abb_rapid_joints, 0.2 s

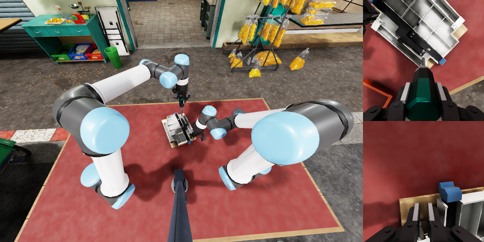R joints 18 3 143 146 73 0, 317 -118 34, -9 29 -95, -29 91 30, 9. L joints 34 22 80 100 90 4, 508 -45 234, -3 0 -100, 50 87 -1, 33. Camera -89 -5 852, 56 -4 -83, -6 -100 0
T_ROB_R: MoveAbsJ [18.4,2.7,143.5,146.2,72.8,0.5], vmax, fine, tool0;
T_ROB_R: g_MoveTo 9.4;
T_ROB_L: MoveAbsJ [34.0,21.6,80.4,99.9,89.9,4.1], vmax, fine, tool0;
T_ROB_L: g_MoveTo 33.0;

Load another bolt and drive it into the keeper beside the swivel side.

T_ROB_R: MoveAbsJ [18.4,3.5,143.7,147.3,72.6,0.4], vmax, fine, tool0;
T_ROB_R: g_MoveTo 9.8;
T_ROB_L: MoveAbsJ [34.0,21.6,80.5,100.1,89.9,4.1], vmax, fine, tool0;
T_ROB_L: g_MoveTo 0.3;
